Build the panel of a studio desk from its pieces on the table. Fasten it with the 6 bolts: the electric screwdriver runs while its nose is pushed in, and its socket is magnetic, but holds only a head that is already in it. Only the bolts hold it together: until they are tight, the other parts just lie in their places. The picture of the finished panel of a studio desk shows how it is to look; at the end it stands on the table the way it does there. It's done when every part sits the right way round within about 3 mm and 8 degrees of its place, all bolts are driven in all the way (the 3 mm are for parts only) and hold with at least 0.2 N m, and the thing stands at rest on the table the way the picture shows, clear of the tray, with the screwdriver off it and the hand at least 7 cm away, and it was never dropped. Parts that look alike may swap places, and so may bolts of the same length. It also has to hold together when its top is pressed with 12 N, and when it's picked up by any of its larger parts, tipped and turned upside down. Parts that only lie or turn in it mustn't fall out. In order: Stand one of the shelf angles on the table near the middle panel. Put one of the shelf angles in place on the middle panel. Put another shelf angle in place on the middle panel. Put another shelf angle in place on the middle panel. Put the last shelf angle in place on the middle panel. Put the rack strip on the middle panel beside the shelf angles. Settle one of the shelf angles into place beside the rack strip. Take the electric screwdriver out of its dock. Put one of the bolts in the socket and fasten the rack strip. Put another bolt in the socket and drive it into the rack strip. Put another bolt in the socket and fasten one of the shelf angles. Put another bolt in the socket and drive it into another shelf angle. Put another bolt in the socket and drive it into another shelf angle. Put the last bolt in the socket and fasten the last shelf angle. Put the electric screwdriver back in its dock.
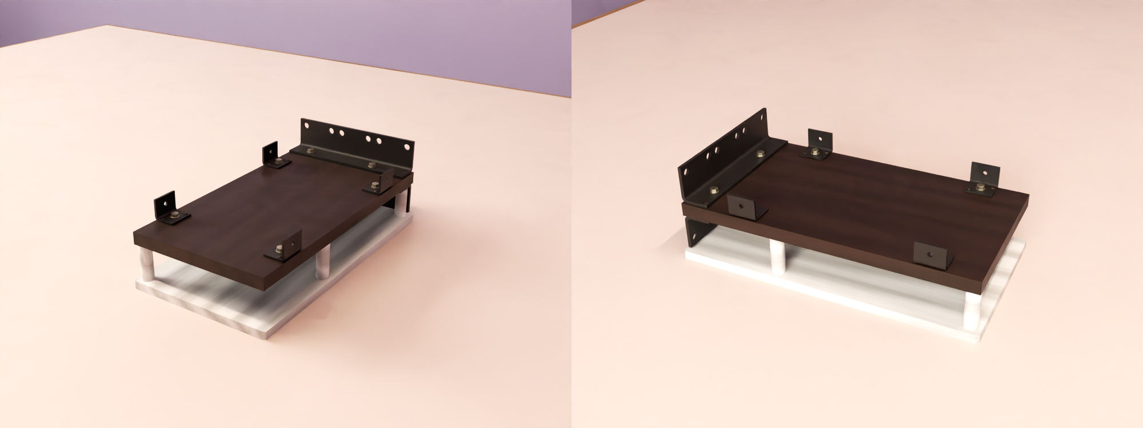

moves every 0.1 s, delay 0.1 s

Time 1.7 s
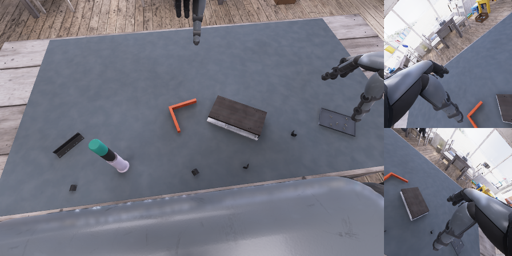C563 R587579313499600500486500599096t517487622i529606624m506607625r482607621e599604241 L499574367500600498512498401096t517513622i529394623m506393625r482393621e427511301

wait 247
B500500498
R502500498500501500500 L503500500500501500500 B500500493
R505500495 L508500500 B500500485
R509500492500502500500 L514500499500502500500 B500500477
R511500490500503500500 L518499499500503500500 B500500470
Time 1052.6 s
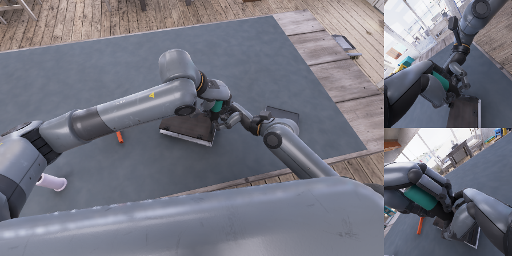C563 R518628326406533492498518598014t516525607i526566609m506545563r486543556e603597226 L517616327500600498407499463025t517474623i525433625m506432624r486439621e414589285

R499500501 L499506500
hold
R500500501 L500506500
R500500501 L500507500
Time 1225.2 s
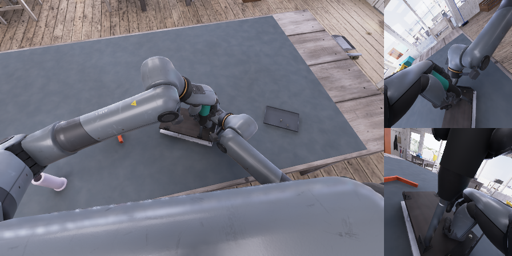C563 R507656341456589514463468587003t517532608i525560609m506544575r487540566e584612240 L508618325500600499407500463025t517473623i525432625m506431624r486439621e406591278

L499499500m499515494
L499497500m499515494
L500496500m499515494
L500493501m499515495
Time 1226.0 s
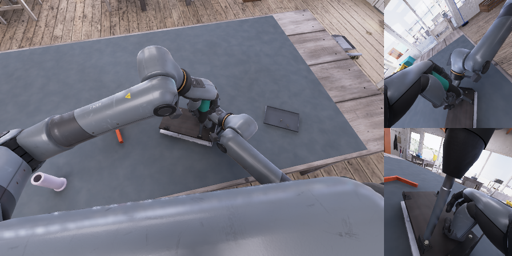C563 R506656340456589513463469587003t517532608i525560609m506544575r487540566e584612239 L506609325500600499407499463025t517473624i525433625m506431625r486439621e406587280

R503480500499501500500 L487485504m499515494
R513474499493504500500t501500500 L491492502m499515494
R524474499487509501500 Lm499515494
R536477498482513501500 Lm499515494
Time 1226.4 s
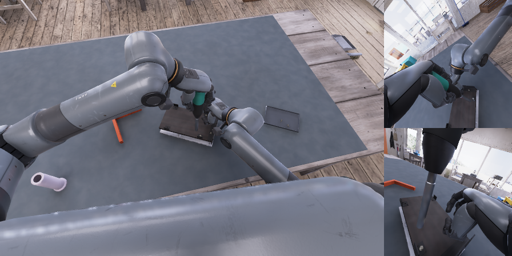C563 R512646340456590507470477593003t517532608i525560609m506544575r487540566e588611239 L503605326500600499407499463025t517473624i525433625m506431625r486439621e404585280

R543481497478516501500 L501500500m499515494
R545485498478518500500 Lm499515494
R545488499479520498500 Lm499515494
R545490498480522497500 Lm499515494
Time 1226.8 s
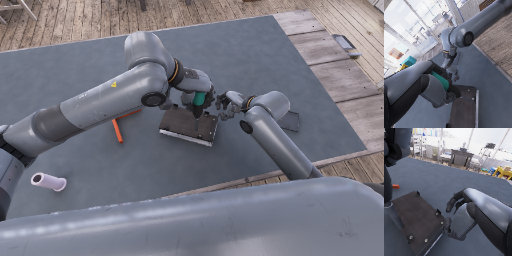C563 R531638339455589491496508600003t517532608i525560609m506544575r487540566e591608238 L503605325500600498407499463025t517473624i525433625m506431625r486439621e403585280

R545491498482524497500 Lm499515494
R544496497484526495500 Lm499515494
R543500496486526494500 Lm499515494
R542503496488527493500 Lm499515494
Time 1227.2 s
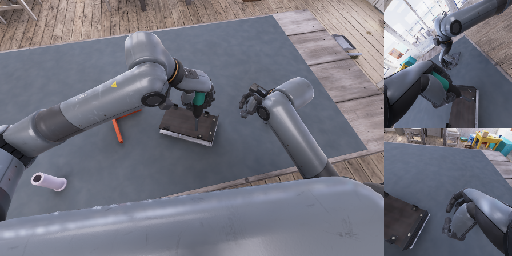C563 R550636338455588486533531589003t517532608i525560609m506544575r487540566e591608239 L503605326500600498407499463025t517473624i525433625m506431625r486439621e403585280

R542505497490528493500 Lm499515494
R541507497493528492500 Lm499515494
R540511496495528491500 Lm499515494
R540514495497529490500 Lm499515494
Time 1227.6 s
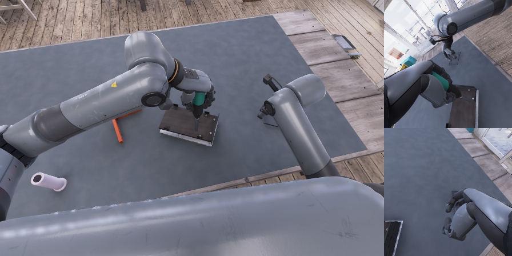C563 R568639337461592494570534563003t517532608i525560609m506544575r487540566e589610238 L503605325500600498407499463025t517473624i525433625m506431625r486439621e403585280

R539517494499528489500 Lm499515494
R538519494501528489500e495502494 Lm499515494
R537521495503528488500 Lm499515494
R537524495505527487500 Lm499515494
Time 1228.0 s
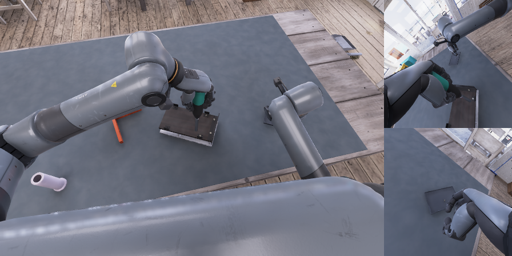C563 R586647335476597509594521528003t517532608i525560609m506544575r487540566e587611235 L503605326500600498407499463025t517473624i525433625m506431625r486439621e403585280

R536525495507526487500 Lm499515494
R534525495508525487500 Lm499515494
R529523496507522489500e492503502 Lm499515494
R519522498505515492500 Lm499515494
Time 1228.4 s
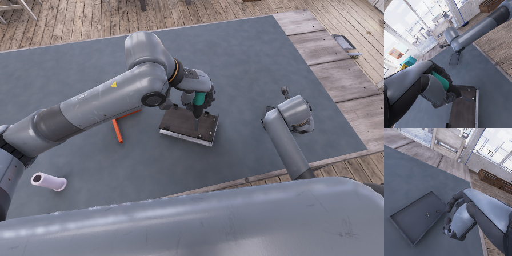C563 R600657334496598522600505496003t517532608i525560609m506544575r487540566e583612234 L503605326500600499407499463025t517473624i525433625m506431625r486439621e403585280

R510518499503508495500 Lm499515494
R503510499 Lm499515494
Lm499515494
Lm499515494
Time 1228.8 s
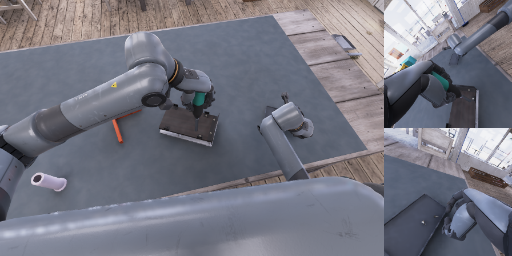C563 R604663333505597525599499485003t517532608i525560609m506544575r487540566e581613235 L503605325500600498407499463025t517473624i525433625m506431625r486439621e403585280

Lm499515494
Lm499515494
Lm499515494
Lm499515494
Lm499515494
Lm499515494
Lm499515494
Lm499515494
Lm499515494
Lm499515494
Lm499515494
Lm499515494
Lm499515494
Lm499515494
Lm499515494
Lm499515494
Lm499515494
Lm499515494
Lm499515494
Lm499515494
Lm499515494
Lm499515494
Lm499515494
Lm499515494
Lm499515494
Lm499515494
Lm499515494
Lm499515494
Lm499515494
Lm499515494
Lm499515494
Lm499515494
Lm499515494
Lm499515494
Lm499515494
Lm499515494
Lm499515494
Lm499515494
Lm499515494
Lm499515494
Lm499515494
R500500500 Lm499515494
R501502506500501500500 Lm499515494
R501504513 Lm499515493
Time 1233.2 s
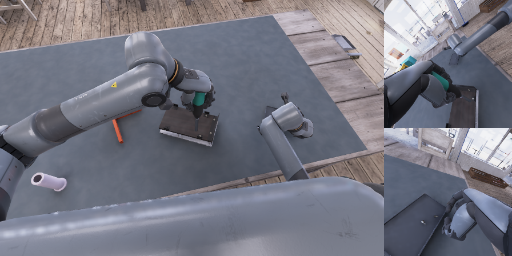C563 R604663334505597525599499485003t517532608i525560609m506544575r487540566e581613236 L503605326500600499407499463025t517473624i525433625m506431625r486439621e403585280

R501505514500502500500 Lm499515493
R501506512 Lt505462484m499515494
R501507507 Lm499515494
R500507503 Lm499515494
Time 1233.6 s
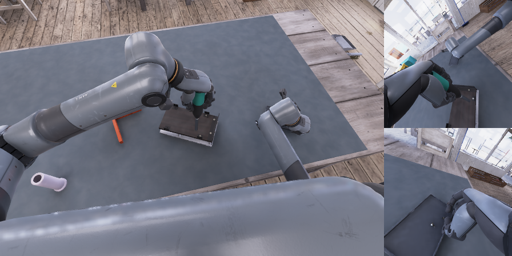C563 R604666339505597525599499483003t517532608i525560609m506544575r487540566e580614242 L503605325500600498407499463025t517474624i525433625m506432624r486439621e403585280

R500505500 Lm499515494
Lm499515494
Lm499515494
Lm499515494
Lm499515494
